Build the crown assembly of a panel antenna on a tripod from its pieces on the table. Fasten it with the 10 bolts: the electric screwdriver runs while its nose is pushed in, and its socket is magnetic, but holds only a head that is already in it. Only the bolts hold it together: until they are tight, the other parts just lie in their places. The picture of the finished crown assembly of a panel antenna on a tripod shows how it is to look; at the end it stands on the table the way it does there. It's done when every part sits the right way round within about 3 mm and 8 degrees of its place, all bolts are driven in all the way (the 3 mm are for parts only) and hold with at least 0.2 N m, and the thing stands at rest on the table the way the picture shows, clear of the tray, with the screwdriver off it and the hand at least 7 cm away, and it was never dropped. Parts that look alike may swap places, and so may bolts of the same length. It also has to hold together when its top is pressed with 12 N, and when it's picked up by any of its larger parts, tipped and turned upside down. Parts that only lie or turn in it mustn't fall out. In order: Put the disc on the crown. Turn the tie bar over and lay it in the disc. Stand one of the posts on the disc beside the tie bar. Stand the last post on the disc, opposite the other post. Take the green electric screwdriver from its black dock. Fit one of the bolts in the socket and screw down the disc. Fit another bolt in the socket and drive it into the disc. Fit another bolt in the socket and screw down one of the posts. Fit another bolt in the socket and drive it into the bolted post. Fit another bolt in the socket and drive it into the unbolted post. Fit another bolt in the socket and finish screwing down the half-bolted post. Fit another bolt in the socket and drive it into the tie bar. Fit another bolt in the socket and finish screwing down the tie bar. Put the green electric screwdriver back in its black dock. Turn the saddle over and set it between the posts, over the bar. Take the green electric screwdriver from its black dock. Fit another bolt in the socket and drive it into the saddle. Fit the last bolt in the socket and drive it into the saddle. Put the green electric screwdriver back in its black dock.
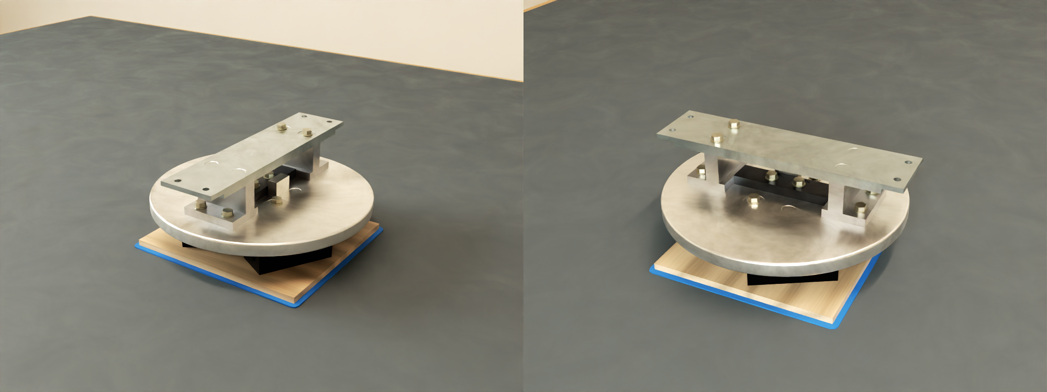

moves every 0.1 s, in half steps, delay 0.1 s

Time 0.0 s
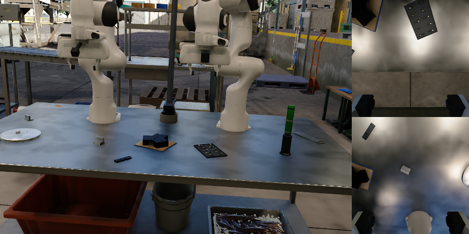C515 R409549597500600500400500507080e405470714 L529550597500600500600500493080e576471704

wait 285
R496502502 L500504502500504500500
R484510505500504500500 L499514510500514504500
R467520511502508498493 L498528518499526508495
R447530517504512498500 L496544528497542510500
R434540524504514498486 L493556537495554512491
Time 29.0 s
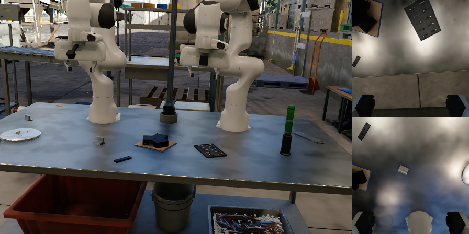C515 R404552599501600501401501511080e405470715 L528554600496600500598504479076e577471706

R426548530504518496500 L492566545491564515500
R421552535504518496494 L494572549489568517495
R417552535506520497500 L494574551487570517500
R417552535506520497494 L494576551485570517496
R419552533506520497500 L494576551481570516500
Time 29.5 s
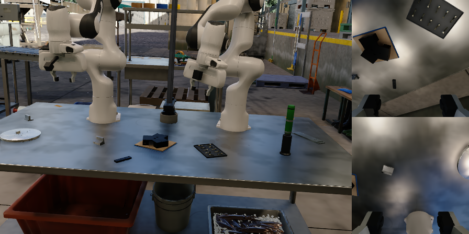C515 R384565607505600505404503527055e403470715 L527572612481598498566511426062e580471710

R419552533506518497493 L496574547481566516497
R419556535506518497500 L496568543483560514500
R419554535506520499494 L497556534485548511500
R419552535506520499500 L496538526489534507500
R417552533506518499494 L497522516492520505500
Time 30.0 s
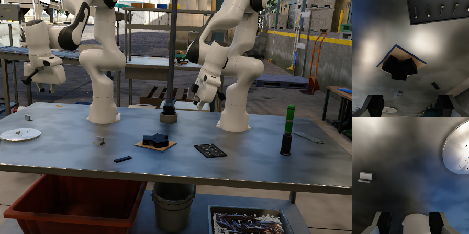C515 R362579616509599509410504544041e399471709 L525589623468595497517502401059e584470706

R417554533506518499500 L497510508496510502500
R418556531506518499494 L498504504498502500503
R414556529506520499500 L498500502500500500500
R416552527506520499495 L500500500502500500496
R424544525506516499500
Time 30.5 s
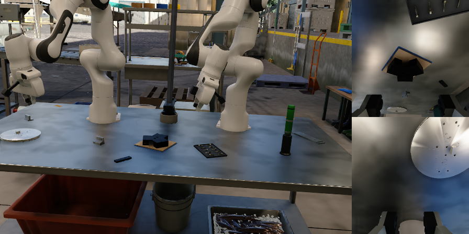C515 R339593625512598513419502559024e392473697 L525591625466594496510500400062e584470704

R440534521504512500500
R459522518504510500500
R477512512
R490504505
R494500503500502502503
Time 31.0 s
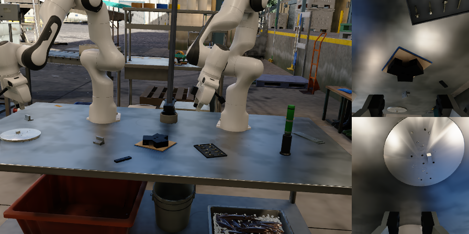C515 R328600629514598515425501566024e385476689 L525591625466594497510500401058e584470704

hold
hold
R502500500500500500495
hold
hold
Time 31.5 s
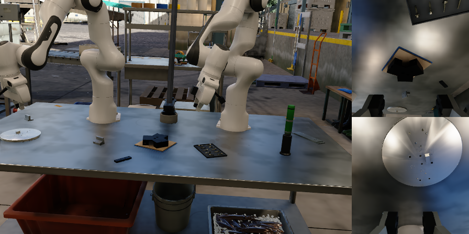C515 R327600629514598515426500567022e385476689 L525591625466594497510500401058e584470704

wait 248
R498504502498498500500
R493516507494492503500
R485534513491488507500
R477554518485480509500
R474570520479476512500
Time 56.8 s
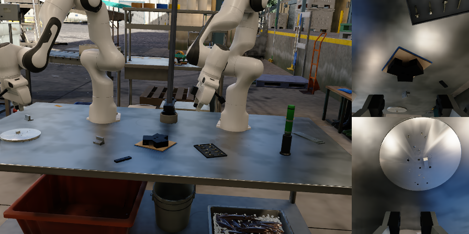C515 R326603631511599512422501563022e385477688 L525591625466594497510500401058e584470704

R476578520481476514500
R482576520485482513500
R491558511491490509500
R496538504
R498518498
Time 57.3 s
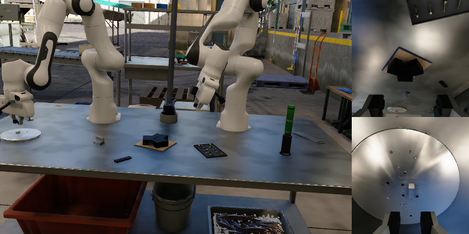C515 R320621636501600500412501548022e377483680 L525591625466594497510500401058e584470704

hold
R498500500
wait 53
R500502500
R500508500
R500516500
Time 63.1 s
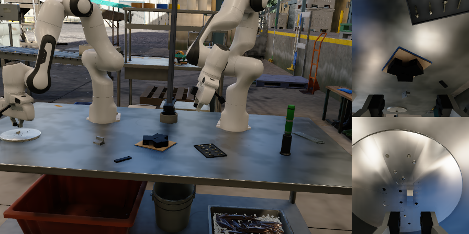C515 R320624635500600499412501548022e376484678 L525591625466594497510500401058e584470704

R500520500
R500520498
R500516500
R500512500
R498510500
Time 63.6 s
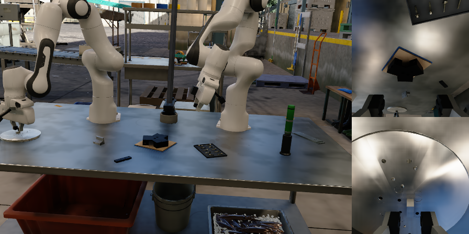C515 R320628635500600499412501548022e374487676 L525591625466594497510500401058e584470704

R500510498
R500508498
R500506500
R500504502
hold
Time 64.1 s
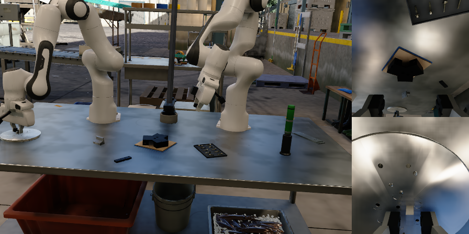C515 R320631635500600499412501548022e372488674 L525591625466594497510500401058e584470704

R502502500
R500504500
hold
hold
R500500500
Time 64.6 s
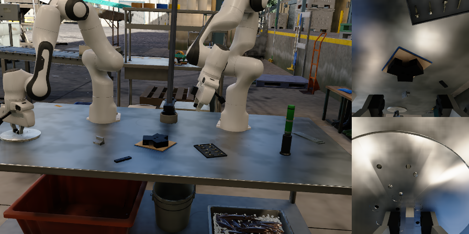C515 R320631635500600499412501548022e372488674 L525591625466594497510500401058e584470704

R500500500500500500478
hold
hold
hold
hold
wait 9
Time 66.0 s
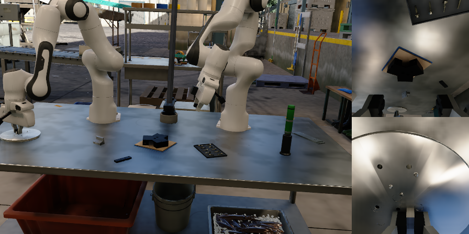C515 R320631635500600499412501548008e372488674 L525591625466594497510500401058e584470704

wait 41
R500490500
R502478498500498500500
R511462493500486500500
R523446488500472500500
R540446478500452500500
R556456469500434500500
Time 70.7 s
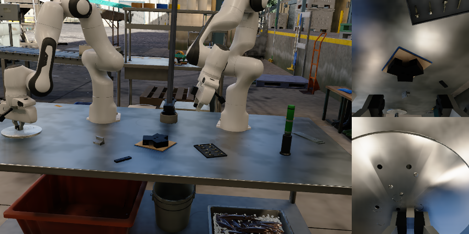C515 R322625634500600499408500539008e376484678 L525591625466594497510500401058e584470704

R567466464500424498500
R569470462500422498500
R565472462500422500500
R563476464500424500500
R563476466500424498500
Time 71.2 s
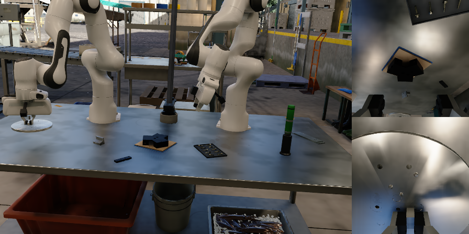C515 R339617625500600500404500471008e384479684 L525591625466594497510500401058e584470704

R565476466502422498500
R569474464500422500500
R573472464500422500500
R581472465500424498500
R588474468502426498500
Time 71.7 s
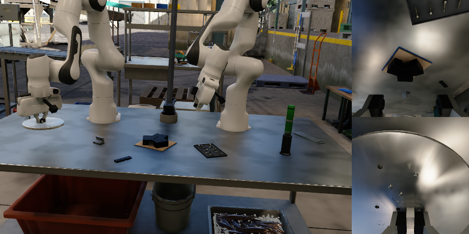C515 R357611616500600500449500414008e390476687 L525591625466594497510500401058e584470704

R598476473502432500500
R605478479500440500500
R609482485500450500500
R609486489500456500500
R607488489500462498500
